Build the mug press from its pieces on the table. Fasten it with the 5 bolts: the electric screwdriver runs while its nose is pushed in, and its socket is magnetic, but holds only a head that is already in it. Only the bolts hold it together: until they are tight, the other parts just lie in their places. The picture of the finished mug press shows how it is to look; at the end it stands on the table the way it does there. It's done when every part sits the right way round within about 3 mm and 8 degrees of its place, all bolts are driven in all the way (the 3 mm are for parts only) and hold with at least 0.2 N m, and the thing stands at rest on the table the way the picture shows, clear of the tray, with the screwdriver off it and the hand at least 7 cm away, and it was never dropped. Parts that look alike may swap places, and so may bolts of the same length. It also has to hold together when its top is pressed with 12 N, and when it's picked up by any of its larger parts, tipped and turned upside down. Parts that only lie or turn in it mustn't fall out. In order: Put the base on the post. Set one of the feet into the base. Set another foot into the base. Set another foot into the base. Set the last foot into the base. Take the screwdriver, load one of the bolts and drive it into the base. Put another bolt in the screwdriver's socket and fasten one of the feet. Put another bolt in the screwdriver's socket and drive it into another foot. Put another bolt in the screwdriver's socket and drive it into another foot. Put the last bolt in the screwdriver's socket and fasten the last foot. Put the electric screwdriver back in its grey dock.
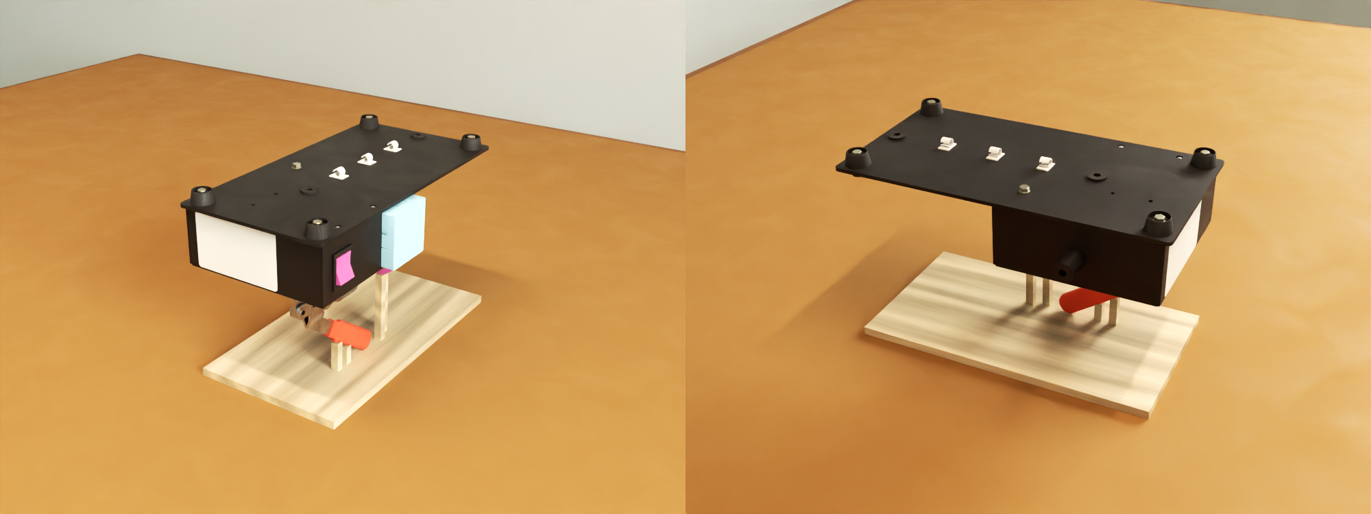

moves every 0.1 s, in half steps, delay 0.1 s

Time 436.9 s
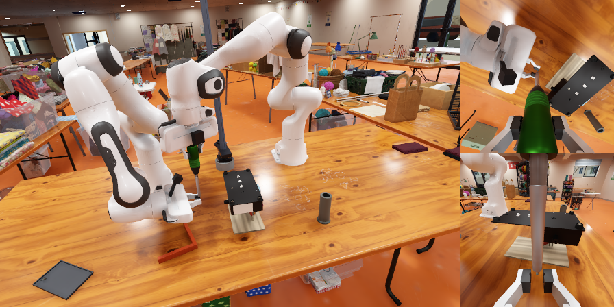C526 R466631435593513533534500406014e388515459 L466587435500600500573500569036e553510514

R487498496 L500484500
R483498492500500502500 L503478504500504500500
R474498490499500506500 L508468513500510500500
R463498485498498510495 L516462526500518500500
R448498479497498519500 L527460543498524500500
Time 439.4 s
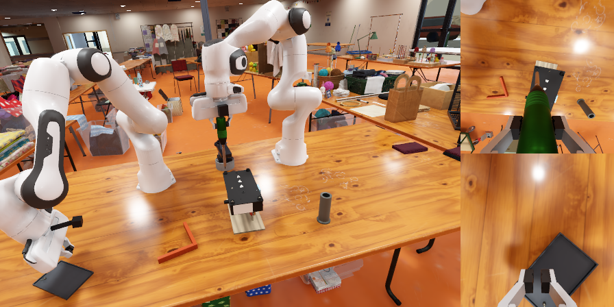C526 R366644391535592519534506406009e377515463 L489577471500600500594500533036e563496561

R415532458481498537500
R430532464481498537500
R445530472481498535500
R465526481484500527500
R482518489489500518500
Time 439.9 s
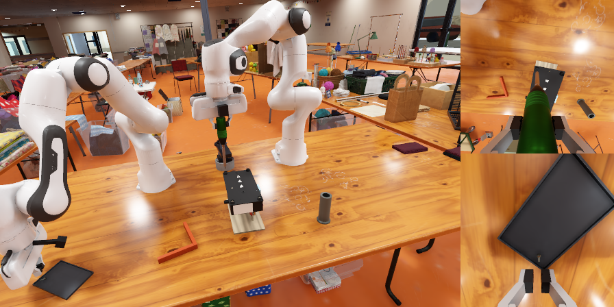C526 R346651382506600504533502406009e377520458 L489577471500600500594500533036e563496561

R493510497
R498504500499498504500
R500500500
hold
hold
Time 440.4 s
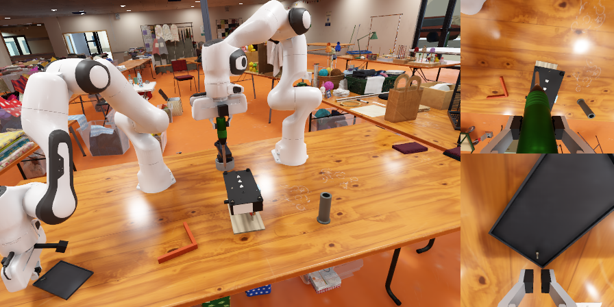C526 R345653381500600500534500406009e378521456 L489577471500600500594500533036e563496561

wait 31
L500500500
L498508502
L498514502
L498516502
L500512502
L500506500
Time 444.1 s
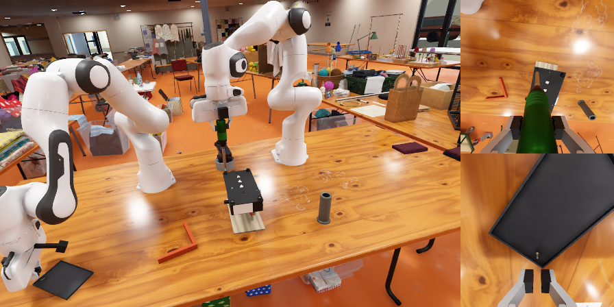C526 R345653381500600500534500406009e378521456 L489580471500600500594500533036e563496560

hold
L500498500
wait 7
L500500500
L500504500
L500506500
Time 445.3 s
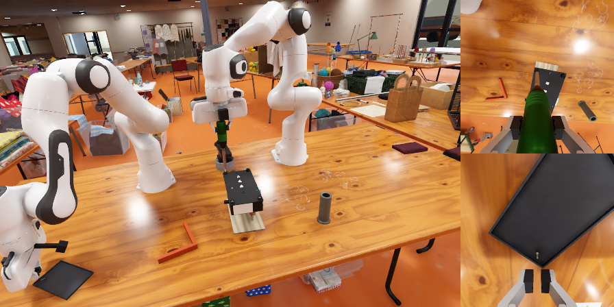C526 R345653381500600500534500406009e378521456 L489581471500600500594500533036e563496560

L500508500
L500508500
L500506500
L500504500
L500502500
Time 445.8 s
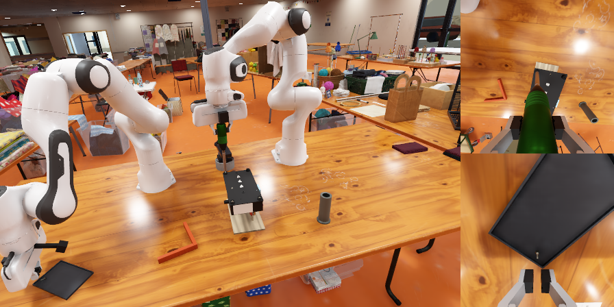C526 R345653381500600500534500406009e378521456 L489583471500600500594500533036e563496559

L500502500
hold
hold
L500500500
hold
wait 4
